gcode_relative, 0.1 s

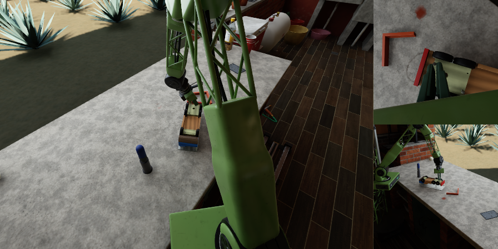R 733 25 103, 11 -48 -87, -97 -24 1, 6. Base. Head -8 48. Camera 18 184 739, 66 -9 -74, -14 -99 0

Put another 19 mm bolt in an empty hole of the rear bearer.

G91 G1 X0.0 Y0.0 Z0.0 A0.0 B0.0 C0.0 S0.0
